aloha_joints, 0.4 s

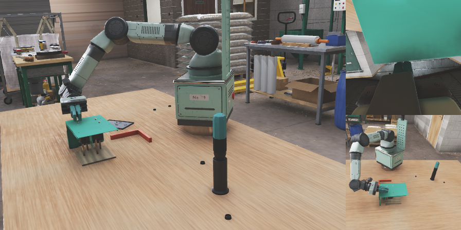R joints -9 77 22 71 49 77 39, 403 350 147, -61 76 -23, -78 -63 -2, 6. Camera -294 1335 479, 30 -91 -29, -95 -30 -5
[-0.154, 1.341, 0.387, 1.233, 0.862, 1.344, 0.679, 0.06]

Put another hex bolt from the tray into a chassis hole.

[-0.151, 1.361, 0.391, 1.220, 0.863, 1.350, 0.665, 0.04]
